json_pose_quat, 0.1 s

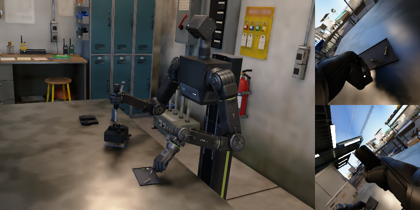R 484 -91 269, -25 96 7, 96 24 15, 0, tips 31 54 86, 16 29 61, 5 27 61, -7 23 58, -18 23 58. L 430 293 17, 3 1 -100, -98 -21 -3, 0, tips 15 -34 89, 16 -45 90, 5 -38 53, -8 -36 47, -18 -35 43. Base. Camera 1020 1390 699, -43 -86 -28, -90 43 6
{"right": {"position": [0.484, -0.091, 0.269], "rotation": [0.543, -0.374, -0.571, -0.489], "gripper": 0.000, "thumb": [0.031, 0.054, 0.086], "index": [0.016, 0.029, 0.061], "middle": [0.005, 0.027, 0.061], "ring": [-0.007, 0.023, 0.058], "little": [-0.018, 0.023, 0.058]}, "left": {"position": [0.430, 0.293, 0.017], "rotation": [0.013, -0.779, 0.627, -0.010], "gripper": 0.000, "thumb": [0.015, -0.034, 0.089], "index": [0.016, -0.045, 0.090], "middle": [0.005, -0.038, 0.053], "ring": [-0.008, -0.036, 0.047], "little": [-0.018, -0.035, 0.043]}, "base": [0.000, 0.000, 0.000]}

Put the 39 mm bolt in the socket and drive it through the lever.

{"right": {"position": [0.484, -0.091, 0.270], "rotation": [0.541, -0.375, -0.572, -0.489], "thumb": [0.028, 0.063, 0.080], "index": [0.018, 0.038, 0.042], "middle": [0.005, 0.038, 0.047], "ring": [-0.009, 0.036, 0.041], "little": [-0.019, 0.034, 0.037]}, "left": {"position": [0.398, 0.294, 0.010], "rotation": [0.001, -0.767, 0.642, -0.003], "thumb": [0.017, -0.046, 0.081], "index": [0.019, -0.032, 0.082], "middle": [0.005, -0.037, 0.053], "ring": [-0.008, -0.036, 0.046], "little": [-0.018, -0.034, 0.043]}}
